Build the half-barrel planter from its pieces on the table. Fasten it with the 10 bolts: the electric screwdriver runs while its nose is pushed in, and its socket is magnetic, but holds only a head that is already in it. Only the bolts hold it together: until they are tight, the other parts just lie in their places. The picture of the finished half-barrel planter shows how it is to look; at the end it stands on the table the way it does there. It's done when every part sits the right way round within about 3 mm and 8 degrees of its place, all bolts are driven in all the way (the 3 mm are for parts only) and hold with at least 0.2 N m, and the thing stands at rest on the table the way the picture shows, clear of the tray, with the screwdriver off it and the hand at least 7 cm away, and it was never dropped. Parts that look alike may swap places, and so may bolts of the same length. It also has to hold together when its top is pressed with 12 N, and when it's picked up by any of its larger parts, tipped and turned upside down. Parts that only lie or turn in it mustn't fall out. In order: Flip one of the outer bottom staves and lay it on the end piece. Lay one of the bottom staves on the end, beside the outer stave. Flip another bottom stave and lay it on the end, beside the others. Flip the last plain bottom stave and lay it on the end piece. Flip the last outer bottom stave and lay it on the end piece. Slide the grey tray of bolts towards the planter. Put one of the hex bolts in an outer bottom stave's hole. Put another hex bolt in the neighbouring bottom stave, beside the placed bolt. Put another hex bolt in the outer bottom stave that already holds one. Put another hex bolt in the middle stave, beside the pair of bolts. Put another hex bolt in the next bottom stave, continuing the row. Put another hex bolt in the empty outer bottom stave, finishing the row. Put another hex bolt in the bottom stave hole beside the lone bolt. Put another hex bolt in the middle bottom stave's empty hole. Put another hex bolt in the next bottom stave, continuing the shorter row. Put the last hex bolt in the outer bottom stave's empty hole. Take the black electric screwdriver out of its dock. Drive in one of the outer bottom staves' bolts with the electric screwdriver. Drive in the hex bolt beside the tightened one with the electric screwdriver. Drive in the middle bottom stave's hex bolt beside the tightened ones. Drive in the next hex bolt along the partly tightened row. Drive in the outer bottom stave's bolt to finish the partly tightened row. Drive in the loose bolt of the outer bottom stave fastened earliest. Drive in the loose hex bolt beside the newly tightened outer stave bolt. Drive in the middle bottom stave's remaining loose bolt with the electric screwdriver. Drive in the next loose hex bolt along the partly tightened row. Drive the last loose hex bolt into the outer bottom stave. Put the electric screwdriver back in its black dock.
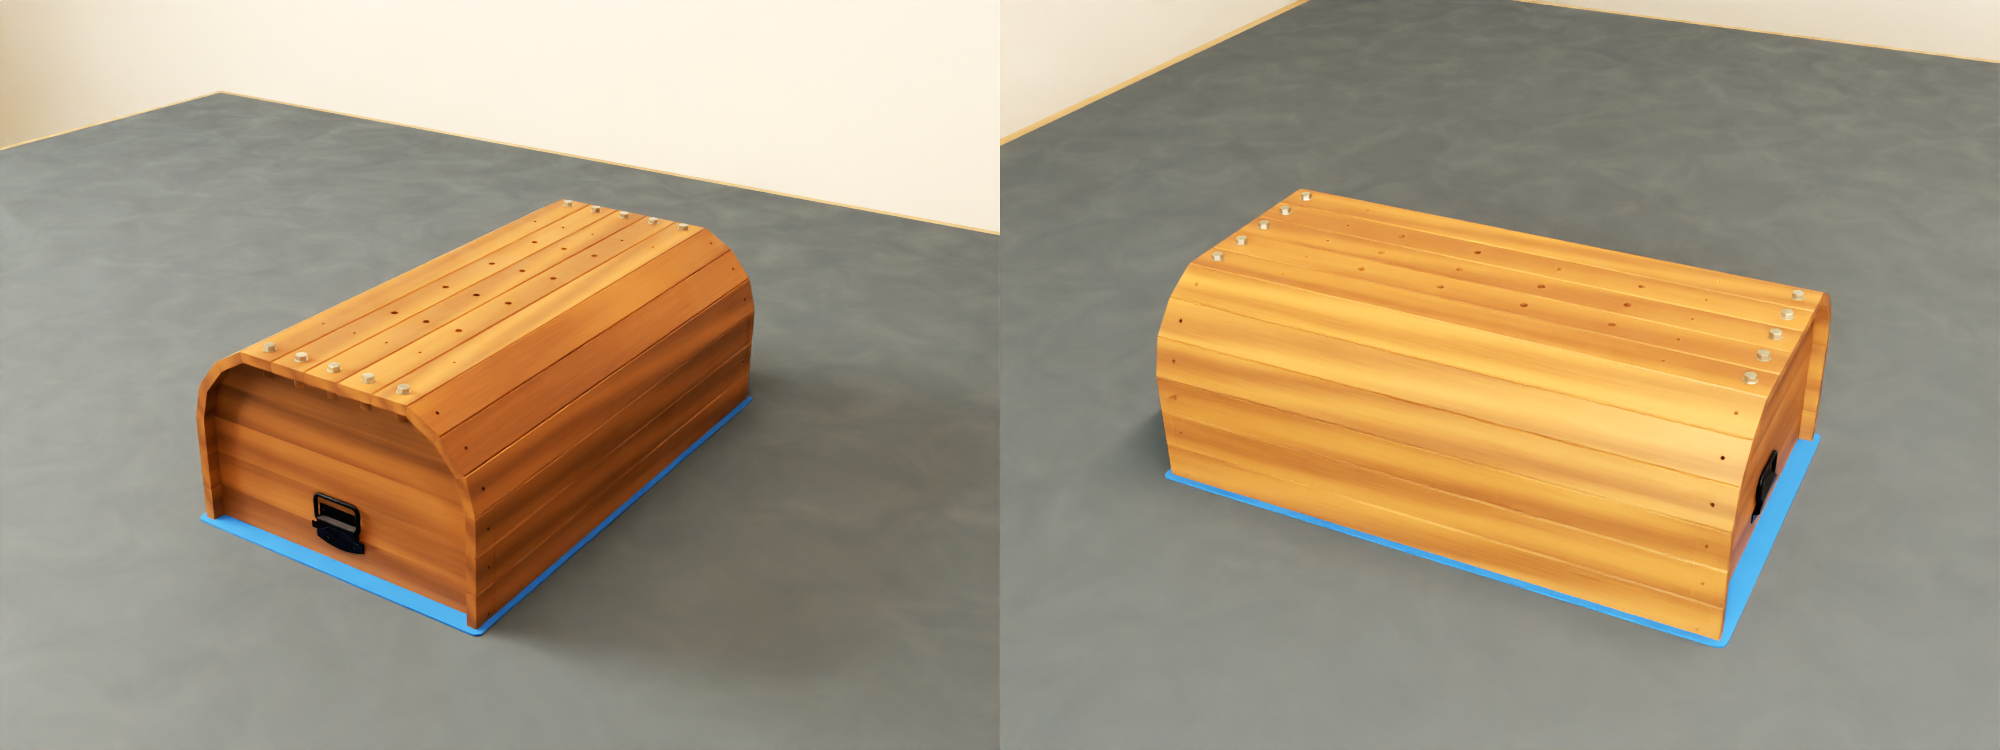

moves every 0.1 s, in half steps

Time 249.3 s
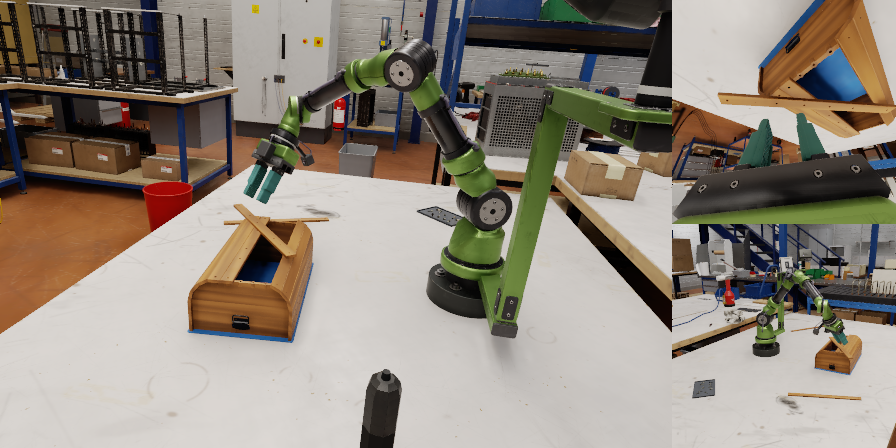C522 R458582489464586463579507439036e533505462

R512494470538446496500
R512496470538446496500e508496472
R512496472534444494500
R512496474532442492500
R510500476530440492500
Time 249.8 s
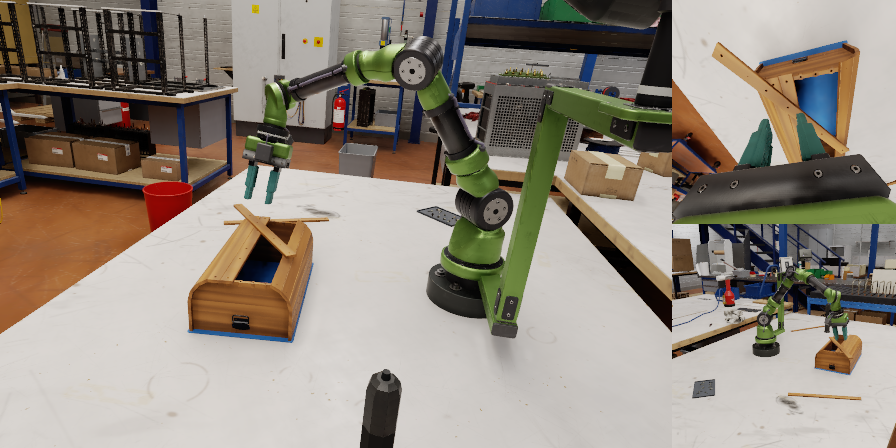C522 R461580481485597480599514493036e535503456

R510502476528440492500
R510506480526442492500
R508508482522442490500e494506480
R506516486518450490500
R506522488514464492500
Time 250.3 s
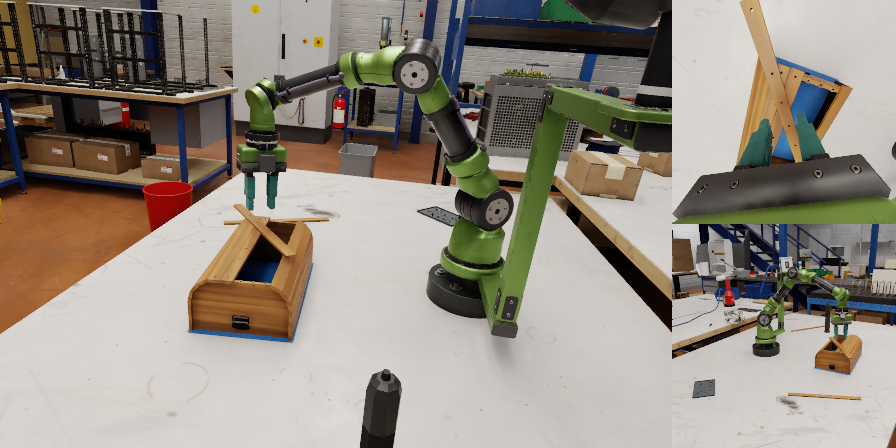C522 R464583476499600497589502545036e535505452

R504522492508478496500e498502500
R502518496504490498500
R500510500
R500504500500500500500
hold
hold
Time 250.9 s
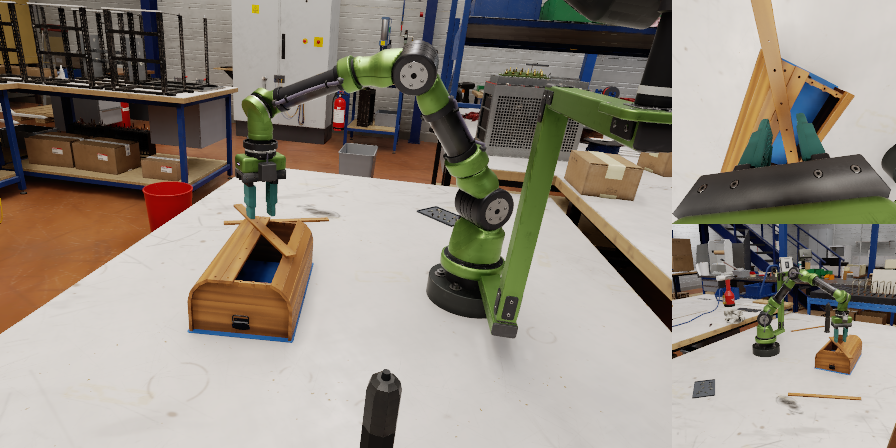C522 R464586475501600500585499552036e534505452

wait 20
R500500500500500500494
R500506500
R500514500
R500524500500500500504
R500530498
